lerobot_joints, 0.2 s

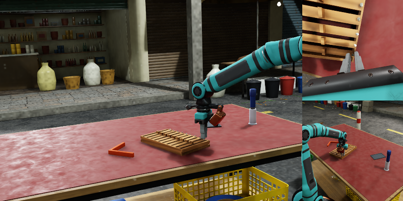R joints -14 -4 120 -1 63 166, 567 125 49, 1 0 -100, 48 -88 1, 13. Base. Camera -666 1140 532, 85 -50 -19, -52 -85 -5
{"j1.pos": -14.2, "j2.pos": -3.9, "j3.pos": 120.1, "j4.pos": -0.8, "j5.pos": 63.1, "j6.pos": 165.5, "grip.pos": 12, "forward.pos": 0.0, "left.pos": 0.0, "turn_left.pos": 0.0}

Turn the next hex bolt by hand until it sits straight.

{"j1.pos": -14.3, "j2.pos": -3.6, "j3.pos": 119.2, "j4.pos": -1.1, "j5.pos": 64.5, "j6.pos": 138.8, "grip.pos": 12, "forward.pos": 0.0, "left.pos": -0.1, "turn_left.pos": 0.0}
